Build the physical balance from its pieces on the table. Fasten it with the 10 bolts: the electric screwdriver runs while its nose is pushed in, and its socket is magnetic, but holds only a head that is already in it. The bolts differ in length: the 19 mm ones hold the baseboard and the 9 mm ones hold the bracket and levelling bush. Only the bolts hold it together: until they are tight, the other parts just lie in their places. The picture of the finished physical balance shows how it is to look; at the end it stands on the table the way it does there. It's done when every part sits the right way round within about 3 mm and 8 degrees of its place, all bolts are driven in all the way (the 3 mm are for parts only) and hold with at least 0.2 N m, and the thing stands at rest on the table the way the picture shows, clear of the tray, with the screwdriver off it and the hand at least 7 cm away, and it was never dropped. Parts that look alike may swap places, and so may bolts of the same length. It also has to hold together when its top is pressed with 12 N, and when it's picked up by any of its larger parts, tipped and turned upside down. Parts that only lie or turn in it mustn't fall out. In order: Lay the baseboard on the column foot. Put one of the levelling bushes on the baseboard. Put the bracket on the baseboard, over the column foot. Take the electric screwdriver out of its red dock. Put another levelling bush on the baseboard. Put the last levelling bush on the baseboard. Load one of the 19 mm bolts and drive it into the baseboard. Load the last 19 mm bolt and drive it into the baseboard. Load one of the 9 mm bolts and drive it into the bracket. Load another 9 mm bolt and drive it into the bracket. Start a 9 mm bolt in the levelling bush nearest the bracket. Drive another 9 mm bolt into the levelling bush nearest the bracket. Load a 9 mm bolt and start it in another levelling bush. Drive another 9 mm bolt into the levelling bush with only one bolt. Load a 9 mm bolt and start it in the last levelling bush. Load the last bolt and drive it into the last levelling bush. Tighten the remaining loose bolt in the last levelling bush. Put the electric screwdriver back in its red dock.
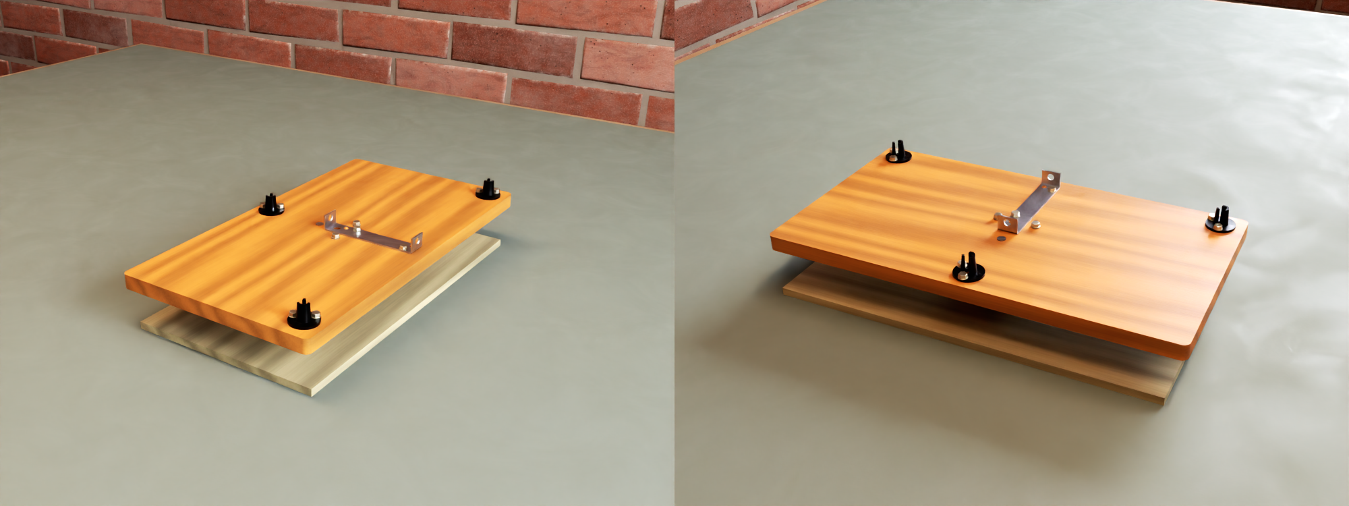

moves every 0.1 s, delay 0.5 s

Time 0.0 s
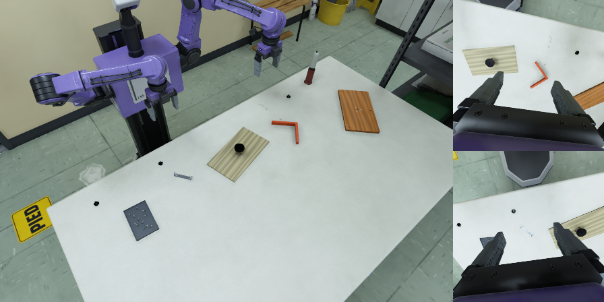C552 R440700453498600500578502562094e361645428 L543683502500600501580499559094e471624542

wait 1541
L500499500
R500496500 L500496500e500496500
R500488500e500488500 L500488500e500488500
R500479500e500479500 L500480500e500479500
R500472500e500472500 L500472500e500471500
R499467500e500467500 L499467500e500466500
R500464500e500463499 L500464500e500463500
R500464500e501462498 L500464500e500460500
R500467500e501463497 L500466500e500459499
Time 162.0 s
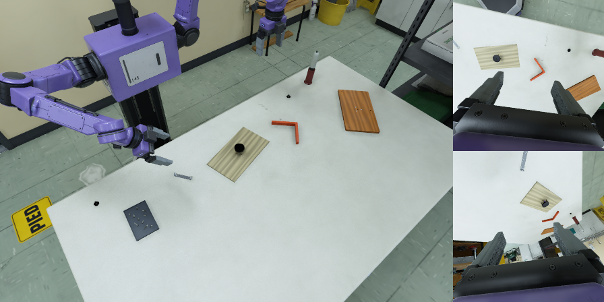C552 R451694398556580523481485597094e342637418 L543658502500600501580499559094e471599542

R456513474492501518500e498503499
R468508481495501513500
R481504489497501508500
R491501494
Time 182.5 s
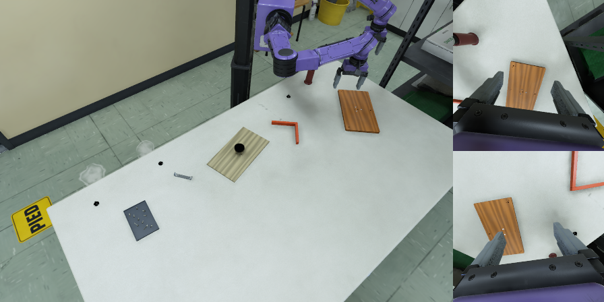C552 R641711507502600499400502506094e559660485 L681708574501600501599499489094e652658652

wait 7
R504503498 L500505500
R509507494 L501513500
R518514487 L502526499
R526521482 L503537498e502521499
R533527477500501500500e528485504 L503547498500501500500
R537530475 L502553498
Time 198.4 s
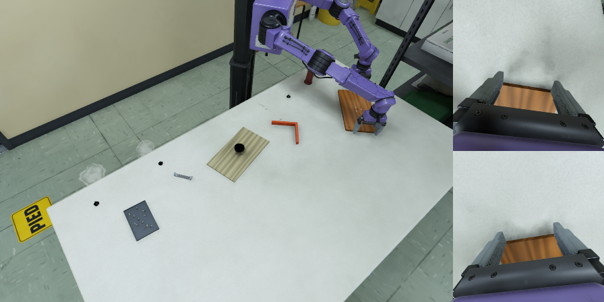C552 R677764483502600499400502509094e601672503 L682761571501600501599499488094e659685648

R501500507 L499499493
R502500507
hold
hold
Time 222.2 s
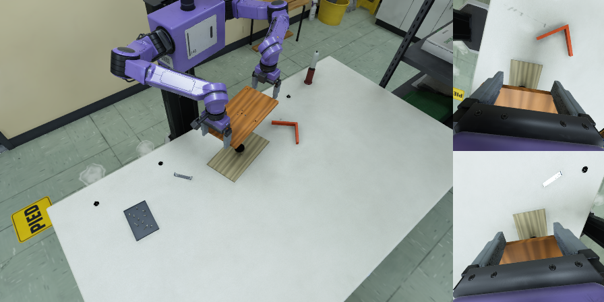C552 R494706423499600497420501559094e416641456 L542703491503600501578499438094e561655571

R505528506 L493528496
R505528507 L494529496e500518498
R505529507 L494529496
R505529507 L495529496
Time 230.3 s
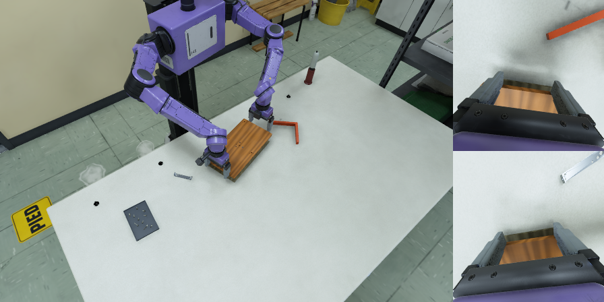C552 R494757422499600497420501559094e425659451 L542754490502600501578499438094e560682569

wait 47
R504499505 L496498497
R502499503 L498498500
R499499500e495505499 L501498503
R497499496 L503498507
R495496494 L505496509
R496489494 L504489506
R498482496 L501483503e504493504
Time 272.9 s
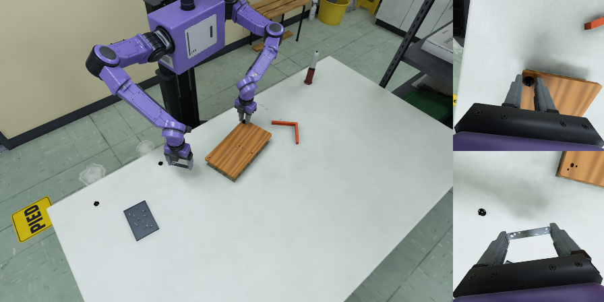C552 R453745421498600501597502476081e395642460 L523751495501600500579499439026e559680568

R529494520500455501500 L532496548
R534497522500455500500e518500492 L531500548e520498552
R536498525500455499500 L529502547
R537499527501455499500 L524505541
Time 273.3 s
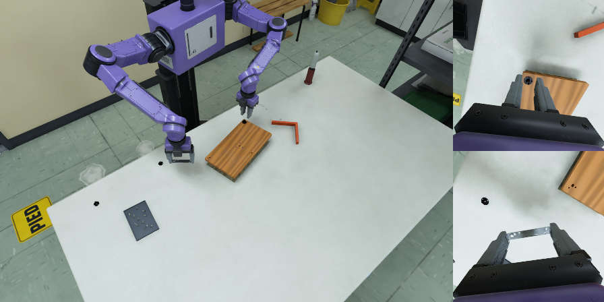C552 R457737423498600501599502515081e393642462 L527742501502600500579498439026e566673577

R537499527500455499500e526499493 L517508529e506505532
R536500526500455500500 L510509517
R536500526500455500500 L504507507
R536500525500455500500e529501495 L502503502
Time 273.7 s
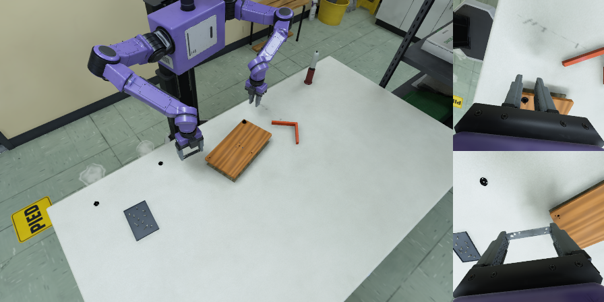C552 R468735430497600499575502566081e399643459 L538740518501600499579498439026e574672595

R536501526501456499500
R536502526501456499500
R536502526501455499500
R535502525500455499500e531507498
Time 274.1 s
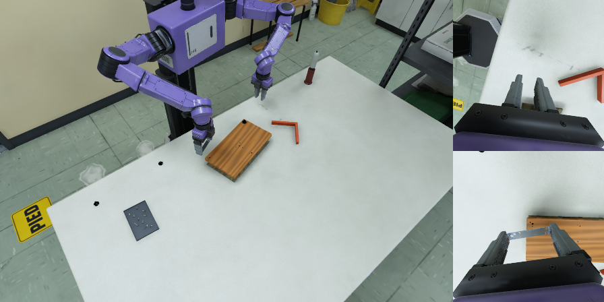C552 R483735440498600498527502596081e410641457 L544742528501600500579499439026e576673604

R532503522500455499500
R528509520500461499500
R524519517500471499500
R519526513500483499500
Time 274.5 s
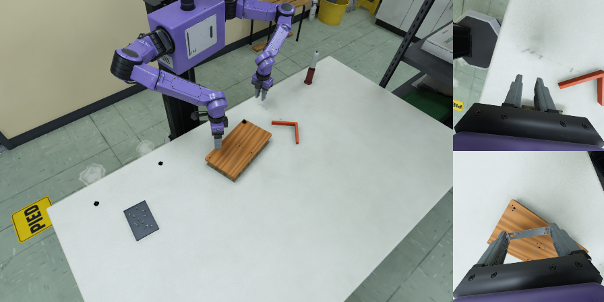C552 R495735448499600498478501597081e419642455 L544743528501600500579499439026e576673604

R511526507e516515499
R505519502
R500510500
hold
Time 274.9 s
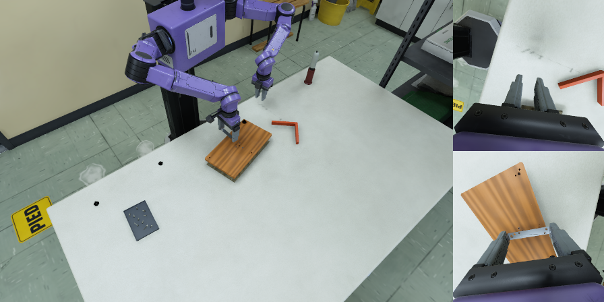C552 R507737457500600498429501571081e430645455 L544743528501600500579499439026e576673604

hold
hold
hold
hold
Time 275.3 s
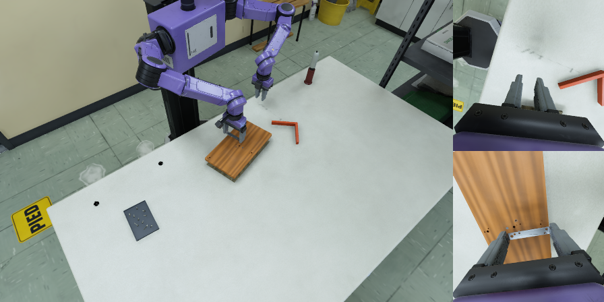C552 R512746461501600499419502559081e437650455 L544743528501600500579499439026e576674604

hold
hold
R500500500
hold
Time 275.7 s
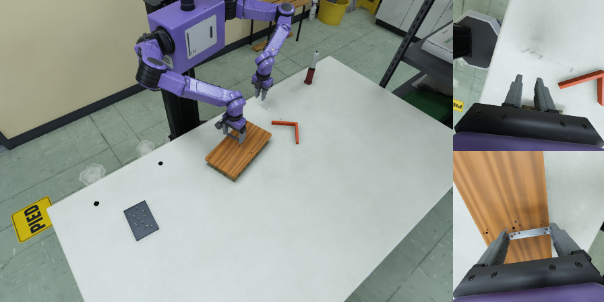C552 R512746461501600498420502559081e437650455 L544743528501600500579499439026e576674604

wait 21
R500502500
R500508499
R500515499500499500500
R501519499
R501519499
R501514499
R500509500
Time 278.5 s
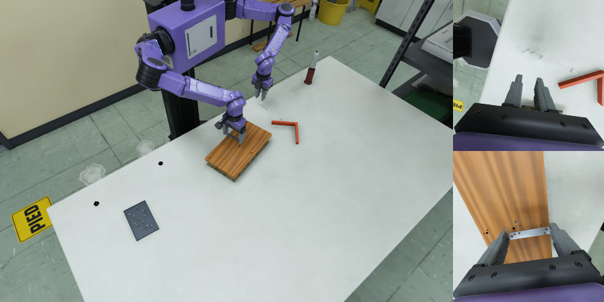C552 R512747461501600498420502560081e437650455 L544743528501600500579499439026e576674604

hold
hold
hold
hold
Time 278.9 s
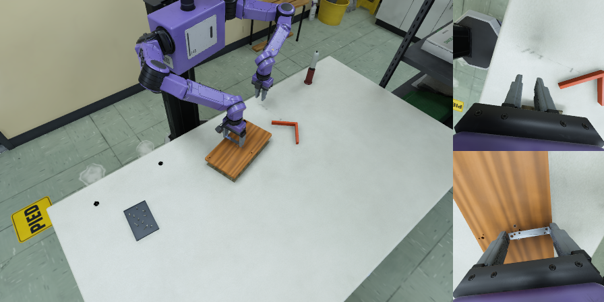C552 R512753461501600498419502559081e439653454 L544743528501600500579499439026e576674604

hold
hold
hold
hold
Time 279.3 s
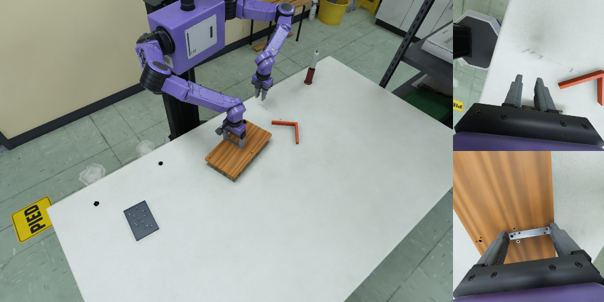C552 R513755461501600498419502559081e440654454 L544743528501600500579499439026e576674604

hold
R499500500500500501514
hold
R500500500
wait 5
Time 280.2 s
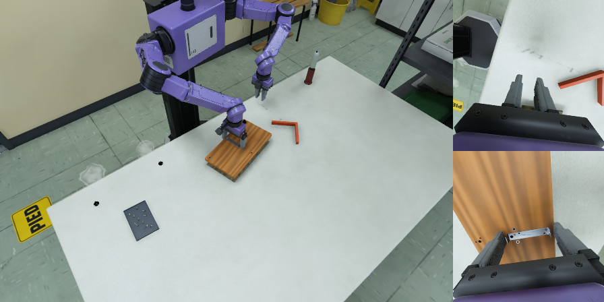C552 R512755461500600499419501559094e440654454 L544743528501600500579499439026e576674604

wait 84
R500495500 L499493500500502500500
R500488500e494497499 L499483499500505500500
R500480500 L499469499500509500500
R500474501 L499457499500513500500
R500474500 L500447499500516500500e500477503
R500478500 L501441500500518500536
R500487500500500500500 L508442505500520500500
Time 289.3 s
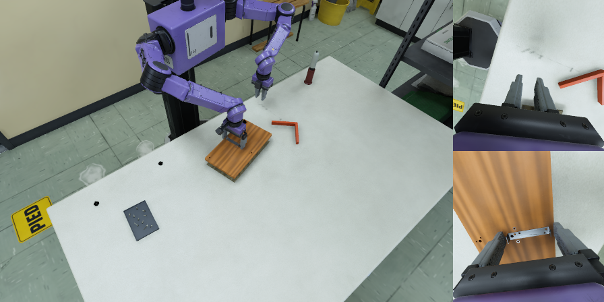C552 R512753460500600498419501559094e439653454 L544740528501600500577499437026e576672604

L517447512500522500500e500481517
L529460522501523500500
L539475530501522501500
L546489536501521501500e500509543
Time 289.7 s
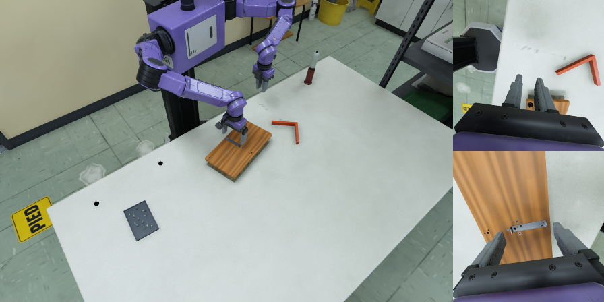C552 R512745460501600498419501559094e437650455 L544726528501600499567499425030e576666605

L549496539500519500500
R500499500 L550500540500518499500
L549500540501518499500
L548501540501518500500e492511537
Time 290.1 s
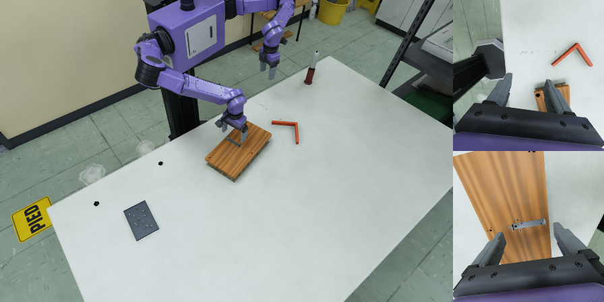C552 R512743460501600498419502559094e436648455 L553707535501600499541499409062e576659614

L549501540501518500500
L550502539500518500500
L550502539500518499500
L550501538500518499500
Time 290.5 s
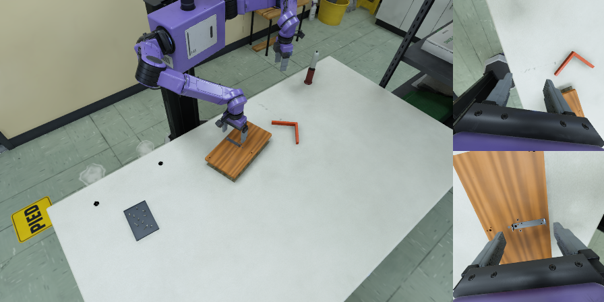C552 R513743460501600498419502559094e436648455 L570706548500600498521498402062e576662627

L549501538501518499500e493506517
L549500538501518500500
L548500537500518500500
L547500536500518499500
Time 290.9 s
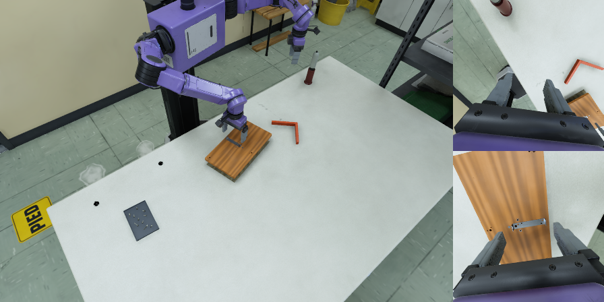C552 R513743460501600498419502559094e436648455 L588706562500600499497498400062e572666639

L544501535500517499500
L536501530500514499500
L526500522500510499500
L515500512500506499500
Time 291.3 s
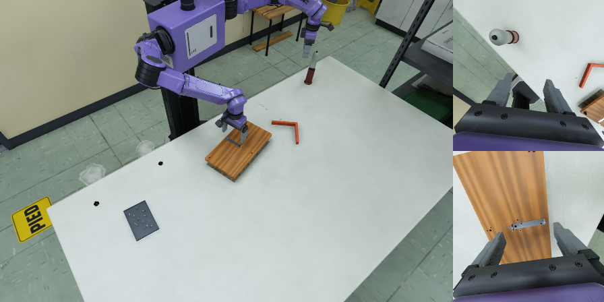C552 R513743460501600498419502559094e436648455 L609707578499600499472499404062e569668647

hold
hold
hold
L500500500
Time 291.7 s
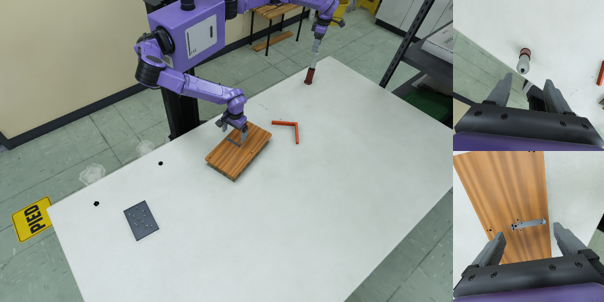C552 R513743460501600498419502559094e436648455 L622707588499600499456498410062e569668648

hold
hold
hold
hold
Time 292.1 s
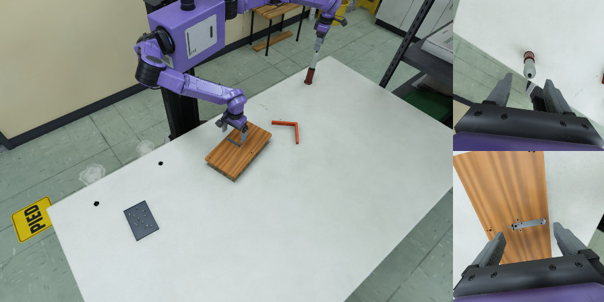C552 R513743460501600498419502559094e436648455 L625707590500600499453499412062e569668648

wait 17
L500504499
L500512498
L500522497
L500529498
L499532499
L500532500500500500500e499510502
L500532501
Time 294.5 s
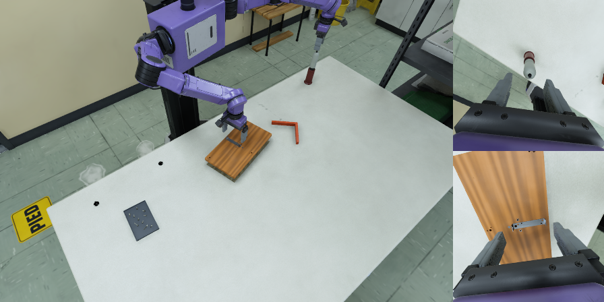C552 R513743460501600498419502559094e436648455 L625708590500600499453499412062e569668648

L500532501
L500530500
L500527500
L501520500
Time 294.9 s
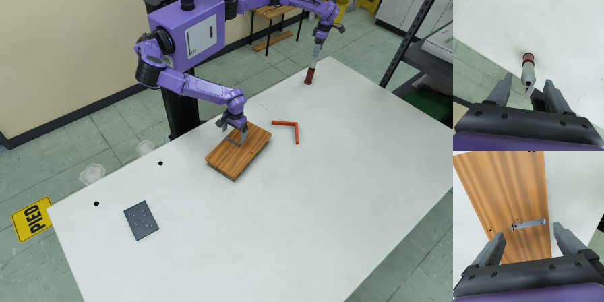C552 R513743460501600498419502559094e436648455 L625718589500600499453499412062e568670649

L500514500
L500507500
L499503500
hold
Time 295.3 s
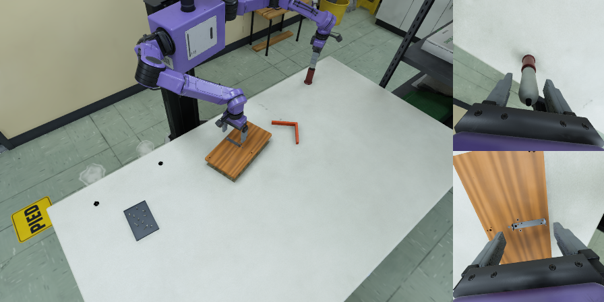C552 R513743460501600498419502559094e436649455 L625728590499600499453499412062e568673649

hold
L500500500
hold
hold
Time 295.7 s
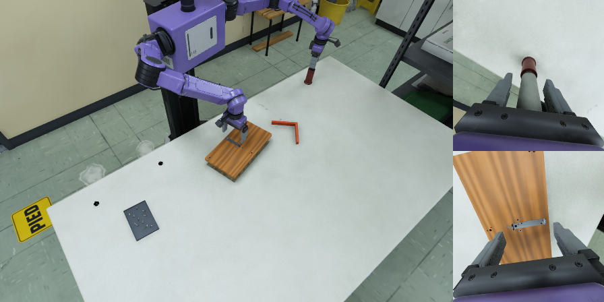C552 R513743460501600498419502559094e436649455 L625734590500600499453499412062e568674649

hold
hold
hold
hold
L500501500
hold
L500502500
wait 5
L500502500500500500460
L500502500500500500460
L500502500500500500460
L500502501500500500467
hold
hold
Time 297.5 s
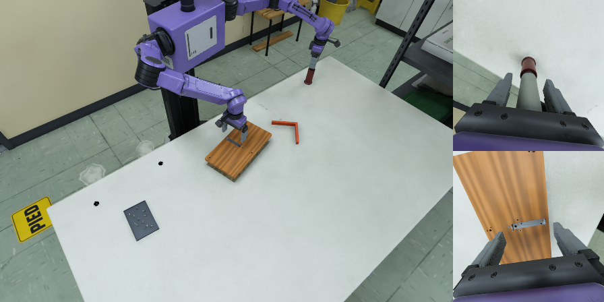C552 R512743460501600498419502559094e436649455 L625734589500600499453499412060e568674649

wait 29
R501498500500504500500 L500497501
R501495500500511500500 L500489501
R499492499500520500500 L500476501
R496489498500530500495 L499462500
R494489495500537500500e496487504 L499452500
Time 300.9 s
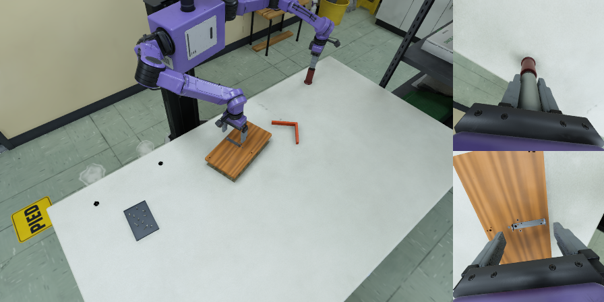C552 R512743460501600498419502559094e436649455 L625734589500600498453499412032e568674649

R493491491500541500495 L500448499
R493494489500543500500 L501448499
R493495489500543500495e497488505 L501451499
R492497489500544500500 L500458500
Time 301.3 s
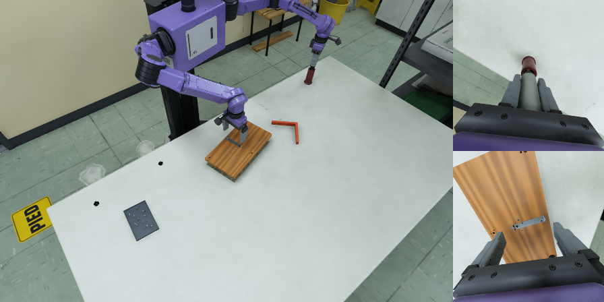C552 R513741460500600498430501571094e436647456 L625730590500600499453499412032e568673649

R490498488500544500495 L499468500
R489499487500544500500e497489504 L499479500
R489500487500543500495
R490501488500543500500
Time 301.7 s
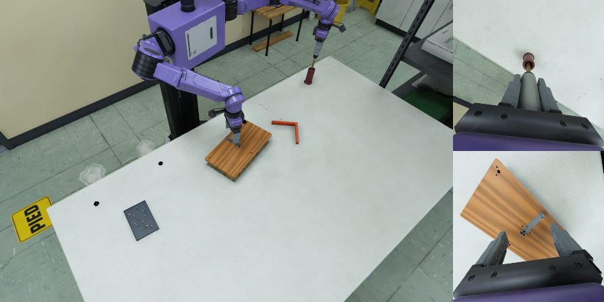C552 R510738456499600498481502598079e434641458 L625710590500600499453499412032e569669648

R490502489500543500495e501490506
R491501490500541500500
R491502490500538500495
R492506491500528500500e503497502
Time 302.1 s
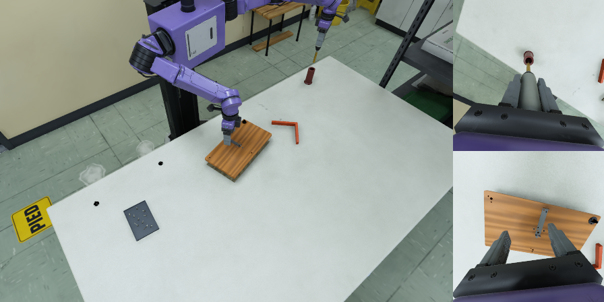C552 R506737452499600499530502595069e434638459 L625701590500600499453499412032e569667647

R494511492500515500495
R496512495
R498507497500500500495
hold
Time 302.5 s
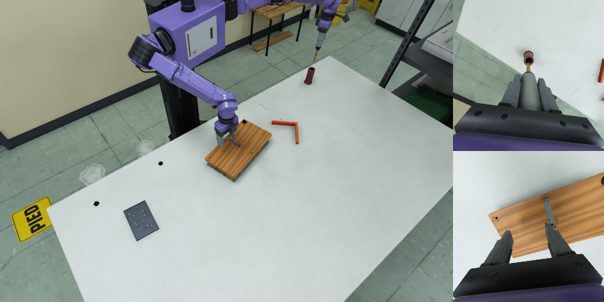C552 R502738448498600500574502567059e433634461 L625701590500600499453499412032e569666647

R499500501500500500495
hold
R499500500500500500495
hold
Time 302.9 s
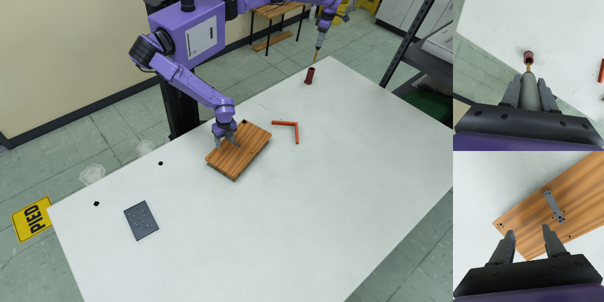C552 R500742445498600500586502551049e434634461 L625701589500600499453499412032e569666647

R500500500500500500495
hold
R500500501500500500495
hold
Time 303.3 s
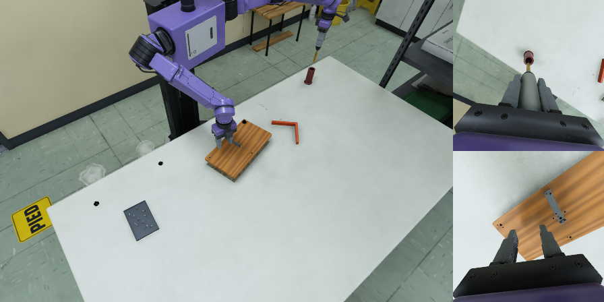C552 R500742446498600500586502551039e434634461 L625701590500600499453499412032e569666647

R499500500500500500497
B500500498
R495500498500501500500 L499499495500501500500 B500500489
R487500495500502500500 L500499484500503500500 B500500475
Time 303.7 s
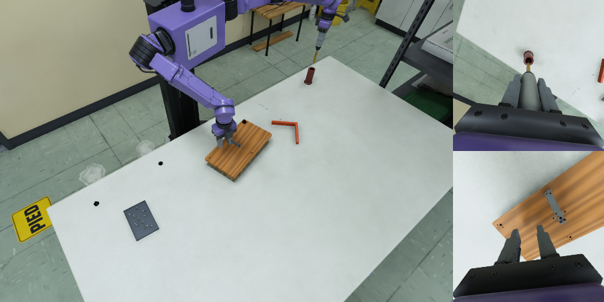C552 R500742445498600500586502551029e434634461 L625701590500600499453499412032e569666647

R476500491500505500500 L499498469501505500500 B500500459
R468501489500507500500e473497499 L497497457501506500500e512501469 B500500446
R465501490500507500500 L494497454501507499500 B500500436
R467500494500506500500 L492499460500506499500 B500500429
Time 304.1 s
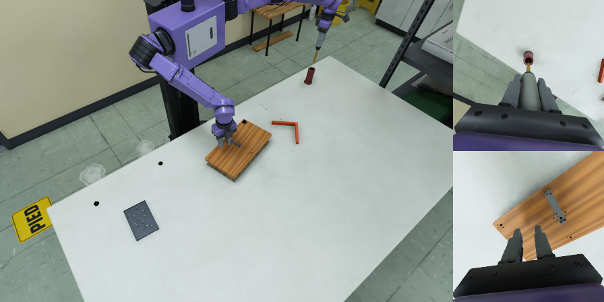C552 R498741445498600500586502550026e433634461 L625701588500600498452498412032e570666646

R473499498500505500500 L492498470499505500500 B500500426
R482499501500504500500 L493499481499504500500 B500500425
R490499501 L496498490 B500500428
R498500500 L499499499 B500500434
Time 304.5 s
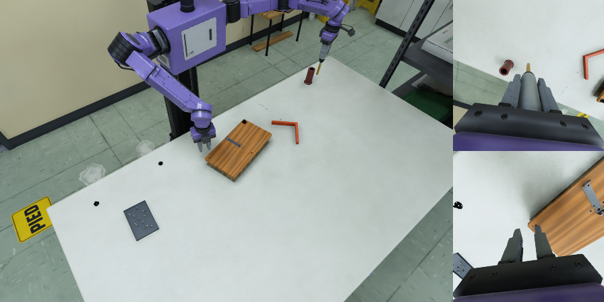C552 R468742438498600500595502530026e408633466 L623701549499600500434499425032e581666617

R506500499500498500500 L504499508500498500500 B500500443
R516500498500496500500 L510499518500496500500 B500500454
R524499497500495501500 L515499526500495500500 B500500468
R531499495500494501500 L520499533500494500500 B500500484
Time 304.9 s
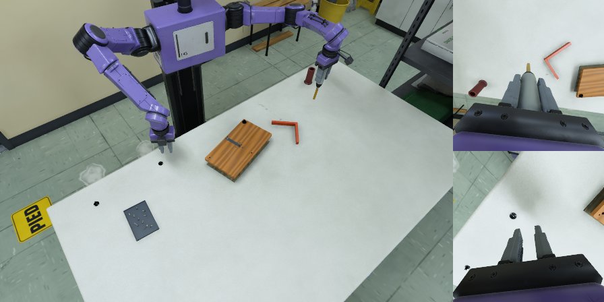C552 R429741438499600501600501504026e378632480 L608701504499600500416499446032e585666581

R535499493500493500500 L523499538500493501500
R534499494500493500500e521506488 L522499537500493501500
R525499496500495500500 L516499528500495500500
R514500498 L508499516
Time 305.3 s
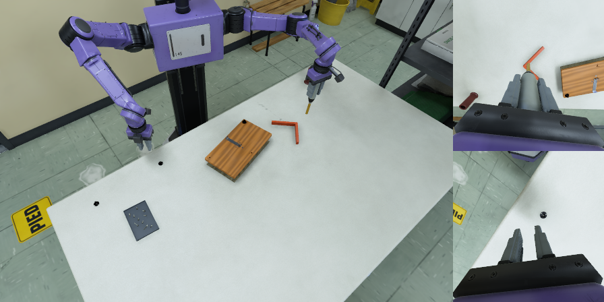C552 R413742441498600501600502493026e368632489 L598701487500600500411499455032e584666566

R506500498500499499500 L502498507500499500500
hold
hold
hold
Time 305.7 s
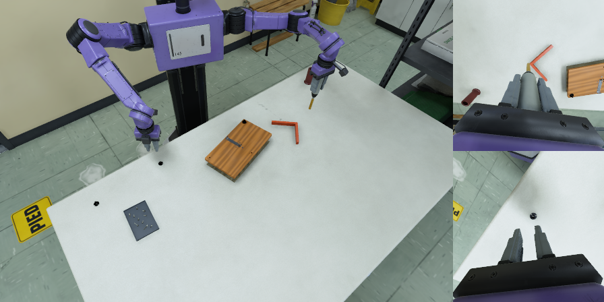C552 R424741439497600502600503501026e376634485 L606701499499600499415499448032e586666577

hold
R499500500
hold
hold
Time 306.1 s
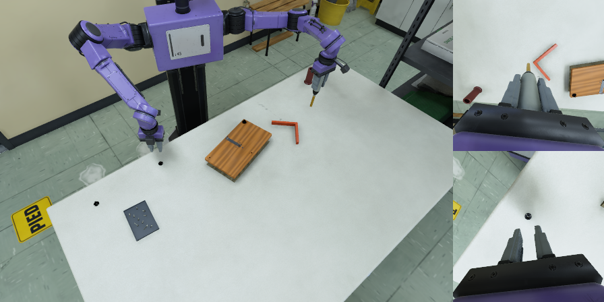C552 R426742439498600502600502502026e377634485 L606701501499600499415499447032e586666578

hold
hold
hold
hold
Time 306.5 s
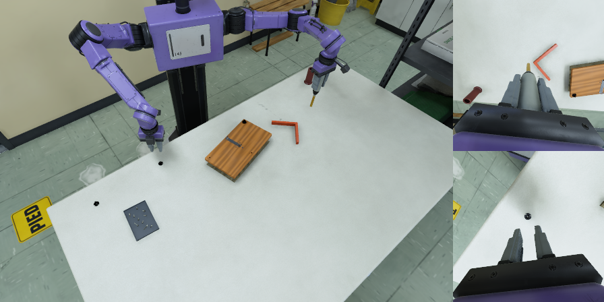C552 R426741439498600502600502502026e377634485 L606701501499600499415499447032e586666578

hold
R500501500
R500508500
R500518500
R500530501
R500539501
R499537501e509519488
R499529500
R499516500
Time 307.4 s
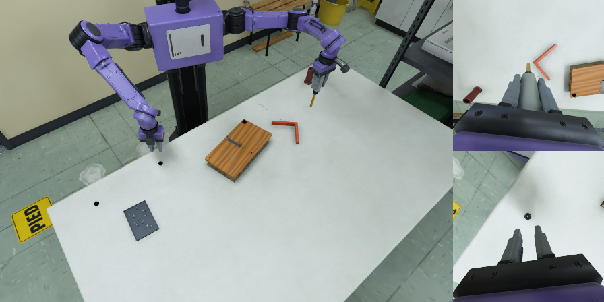C552 R426742439498600502600502502026e377635485 L606701501499600499415499447032e586666578

hold
hold
hold
hold
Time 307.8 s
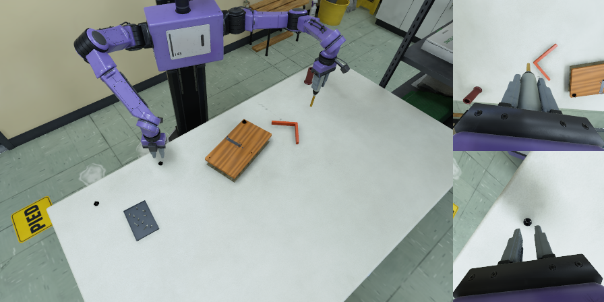C552 R426755439498600502600502502026e381640480 L606701501499600499415499447032e586666578

hold
hold
hold
hold
